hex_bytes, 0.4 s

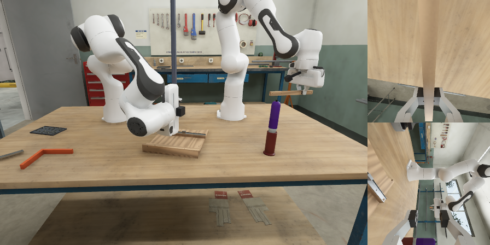R -20 238 882, 46 0 89, 0 -100 0, 35. L 587 213 1058, -2 100 -2, -25 2 97, 13. Camera 1186, 0 33 94, 100 0 0

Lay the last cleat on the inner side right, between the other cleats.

7FB8008268008008008FDBB06206957EB832981FFF
